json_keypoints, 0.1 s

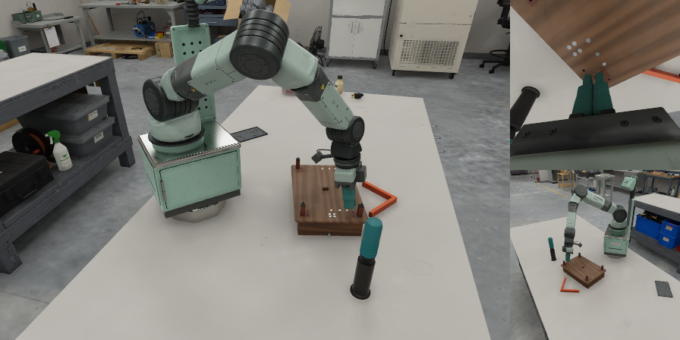R 345 342 107, 14 10 -99, -60 80 0, 6. Camera 920 -245 697, -76 39 -52, 46 89 -2
{"arm": {"points": [328.4, 329.8, 224.9, 352.6, 331.7, 106.7, 337.3, 352.2, 106.7]}}

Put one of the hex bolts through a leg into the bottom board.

{"arm": {"points": [329.9, 328.9, 213.2, 353.7, 334.4, 95.3, 341.8, 350.5, 95.3]}}
